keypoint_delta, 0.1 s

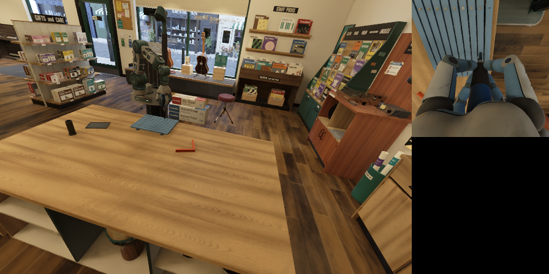R -290 526 1356, -1 100 1, 85 1 53, 25, tips 0 -23 156, 23 0 155, 0 22 156, -21 0 156. Base. Camera 695, 5 51 86, 99 -10 0

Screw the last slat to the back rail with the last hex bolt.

R516498498513501507488501491t499515493i474499485m494476486r528499483 B500500500
